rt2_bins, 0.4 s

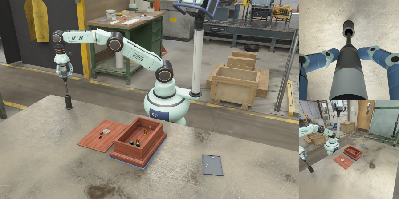R 270 -580 248, -1 1 -100, 50 87 1, 30, tips 0 -25 145, 22 10 145, -16 11 143. Base. Camera 1558 566 907, -82 -34 -45, -39 92 2

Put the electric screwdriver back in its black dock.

0 128 128 121 128 127 127 228 128 128 128 127 129 127 127 127 128 128 128 128
